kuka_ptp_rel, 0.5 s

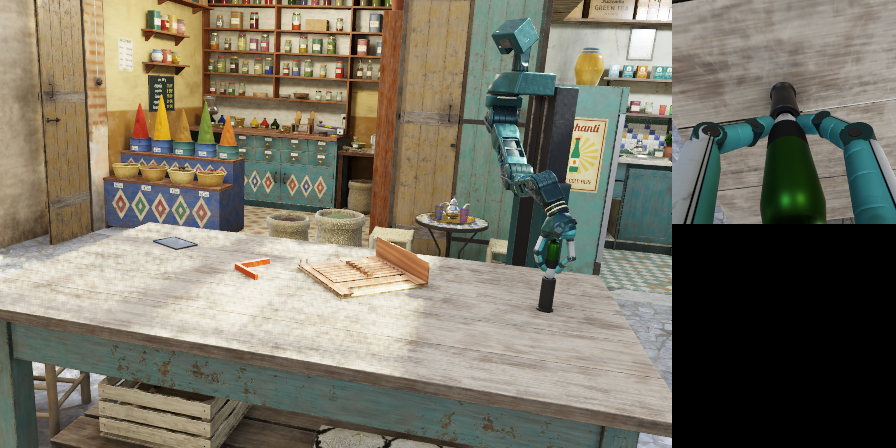R joints -78 54 48 24 -71 138, 169 611 131, 4 0 -100, 46 -89 2, 24, tips 0 -19 151, 18 11 151, -18 10 151. Torso joints 641. Base. Camera 1077 2058 605, -18 -96 -23, -98 17 5

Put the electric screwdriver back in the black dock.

PTP_REL {A1 -0.19, A2 0.52, A3 -2.34, A4 -0.12, A5 1.30, A6 -0.37}
GRIP(8.7)
